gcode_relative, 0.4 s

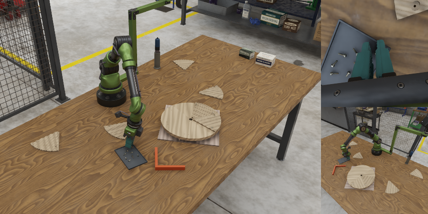R 372 -227 22, -18 -10 -98, -38 92 -2, 11. Camera 1272 -1065 1079, -53 63 -57, 76 65 2

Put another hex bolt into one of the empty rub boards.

G91 G1 X-0.4 Y0.3 Z-3.3 A0.1 B0.2 C0.0 S8.6
